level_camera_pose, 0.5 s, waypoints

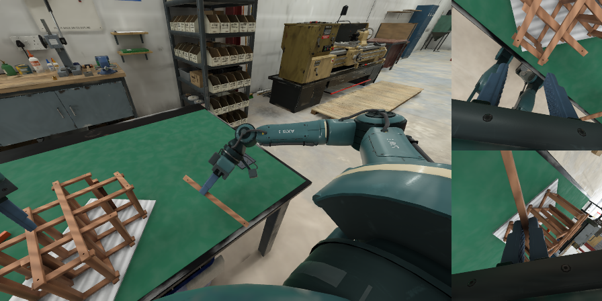R -65 406 327, -62 66 -43, -1 -55 -84, 8. L -342 263 115, 0 100 0, 45 0 89, 50. Base. Head -35 38. Camera 567, 0 61 79, 100 0 0
R484602332438566457499445416008 L415566279500600500545500589050 B500500500 E500500

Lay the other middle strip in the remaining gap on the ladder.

R464587319422532446494411455000 L437558291500600500571500571050 E502501
